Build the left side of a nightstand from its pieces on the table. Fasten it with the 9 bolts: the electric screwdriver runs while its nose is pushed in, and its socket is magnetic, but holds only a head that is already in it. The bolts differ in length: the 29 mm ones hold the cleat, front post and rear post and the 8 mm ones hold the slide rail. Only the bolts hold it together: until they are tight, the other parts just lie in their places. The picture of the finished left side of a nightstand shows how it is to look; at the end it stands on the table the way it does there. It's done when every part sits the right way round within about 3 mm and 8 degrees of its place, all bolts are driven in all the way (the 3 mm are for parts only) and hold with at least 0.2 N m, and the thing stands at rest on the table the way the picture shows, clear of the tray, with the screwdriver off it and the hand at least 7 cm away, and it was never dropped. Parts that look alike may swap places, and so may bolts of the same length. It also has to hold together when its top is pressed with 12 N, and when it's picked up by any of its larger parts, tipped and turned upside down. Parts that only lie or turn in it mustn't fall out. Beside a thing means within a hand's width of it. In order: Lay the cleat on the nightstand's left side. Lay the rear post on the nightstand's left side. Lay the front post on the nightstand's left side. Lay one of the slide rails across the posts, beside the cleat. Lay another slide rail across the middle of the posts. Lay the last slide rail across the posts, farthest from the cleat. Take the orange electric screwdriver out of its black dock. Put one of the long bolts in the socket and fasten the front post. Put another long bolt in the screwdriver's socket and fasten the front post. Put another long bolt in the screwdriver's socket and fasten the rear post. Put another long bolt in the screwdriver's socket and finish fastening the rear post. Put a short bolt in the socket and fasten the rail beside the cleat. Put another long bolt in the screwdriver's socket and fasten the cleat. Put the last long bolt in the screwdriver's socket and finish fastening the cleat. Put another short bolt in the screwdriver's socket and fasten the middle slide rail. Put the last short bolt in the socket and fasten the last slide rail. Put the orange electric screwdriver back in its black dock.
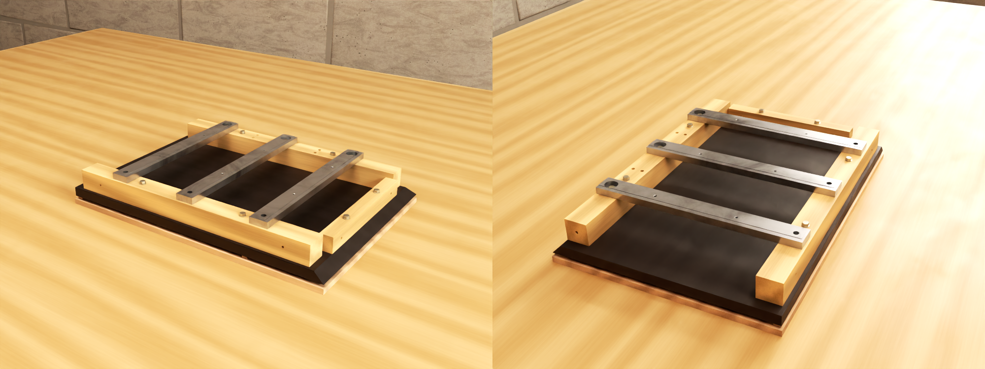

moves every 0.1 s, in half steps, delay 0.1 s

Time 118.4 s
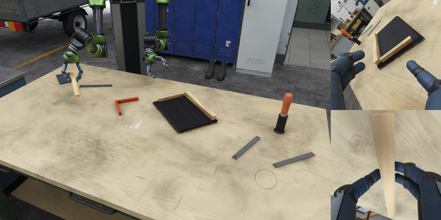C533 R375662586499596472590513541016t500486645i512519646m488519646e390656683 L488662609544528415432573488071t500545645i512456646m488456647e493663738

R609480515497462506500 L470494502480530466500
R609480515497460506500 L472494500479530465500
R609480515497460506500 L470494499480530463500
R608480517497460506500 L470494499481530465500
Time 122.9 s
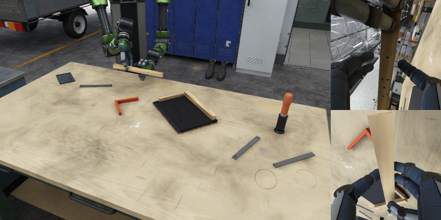C533 R446650595513595471524525594016t500485645i512518646m488518646e408655685 L464654592476471407486595473040t500529645i512472646m488472647e493662733

hold
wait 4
Lt500495500i500504500m500505500
hold
Lm500505500
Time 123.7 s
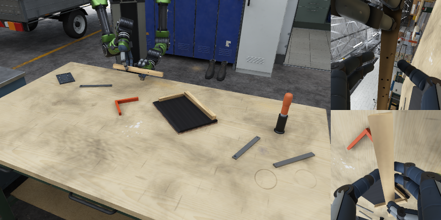C533 R446650595513595471524525594016t500485645i512518646m488518646e408655685 L464653592476471407486595474035t500526645i512474646m488475647e493662733

Lt500495500i500504500m500505500
Lt500495500i500504500m500505500
Lm500505500
Lt500495500i500504500m500505500
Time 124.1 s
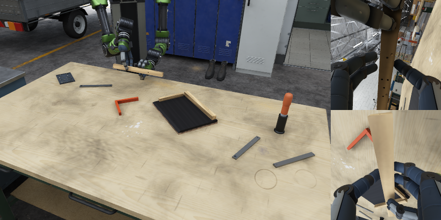C533 R446650595513595471524525594016t500485645i512518646m488518646e408655685 L464653592476471407486595474025t500521645i512478646m488480647e493662733

Lt500495500i500504500m500505500
Lm500505500
Lt500501500i500504501m500501500
Li500504500
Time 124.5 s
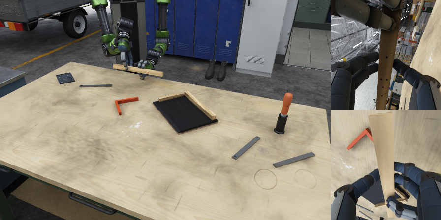C533 R446650595513595471524525594016t500485645i512518646m488518646e408655685 L464653592476471407486595474020t500519646i512481646m488482648e493662733

Li500505500
Lt500493498i500502499m500505498
Lt500487496i500505498m500510497
Lt500482493i500509496m500513495
